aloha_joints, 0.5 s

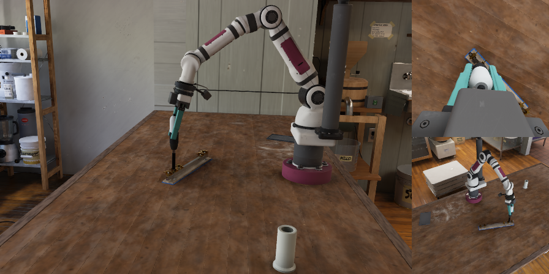R joints -12 29 98 -9 45 -24, 464 103 160, 23 8 -97, 37 -93 1, 30. Camera 251 1308 470, 8 -96 -25, -100 -9 2
[-0.206, 0.506, 1.703, -0.161, 0.788, -0.414, 0.37]

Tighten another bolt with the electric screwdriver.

[-0.205, 0.509, 1.706, -0.155, 0.783, -0.416, 0.25]
